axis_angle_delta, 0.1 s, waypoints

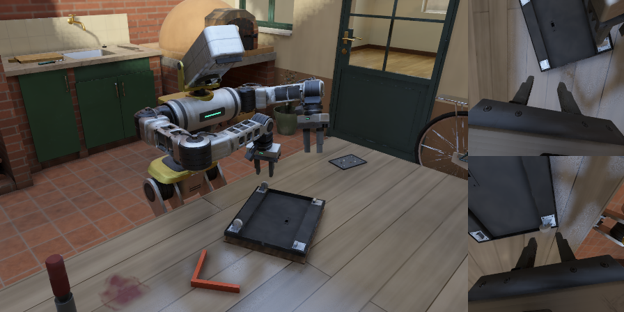R 303 80 124, -10 23 -97, -91 -41 -1, 38. L 418 200 215, 30 -24 -92, -93 12 -34, 48. Base. Camera 1088 -810 748, -66 62 -43, 68 73 1

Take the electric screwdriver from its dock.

right position: 0.0 -0.1 0.3; rotation: -0.53 0.02 0.85 0.6
left position: 0.0 0.0 0.0; rotation: -0.84 0.03 -0.55 0.7
base: 0.0 0.0 0.0
